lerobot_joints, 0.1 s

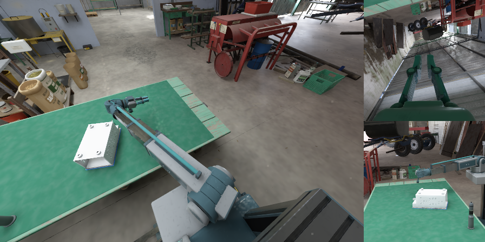R joints -20 87 141 140 -80 -107 -74, 756 33 239, 6 -99 -15, 98 3 19, 11. Torso joints 580. Base. Head -28 50. Camera 23 133 806, 57 -31 -76, -47 -88 0
{"j1.pos": -20.5, "j2.pos": 87.1, "j3.pos": 140.9, "j4.pos": 140.1, "j5.pos": -80.1, "j6.pos": -106.5, "j7.pos": -73.6, "grip.pos": 12, "t1.pos": 580.0, "forward.pos": 0.0, "left.pos": 0.0, "turn_left.pos": 0.0, "pan.pos": -28.2, "tilt.pos": 49.5}

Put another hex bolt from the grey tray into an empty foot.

{"j1.pos": -20.3, "j2.pos": 88.3, "j3.pos": 138.4, "j4.pos": 137.6, "j5.pos": -72.1, "j6.pos": -108.0, "j7.pos": -64.2, "grip.pos": 12, "t1.pos": 580.0, "forward.pos": 0.0, "left.pos": 0.1, "turn_left.pos": 0.0, "pan.pos": -28.2, "tilt.pos": 49.5}
